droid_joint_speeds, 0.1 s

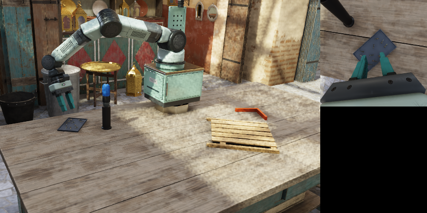R joints 86 71 -33 72 57 73 24, -50 -573 82, 41 15 -90, 34 -94 0, 36. Camera 1391 -1048 645, -77 54 -35, 56 83 4

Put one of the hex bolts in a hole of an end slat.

[0.17, -0.12, 0.18, 0.47, 0.53, -0.23, 0.22, 0.62]
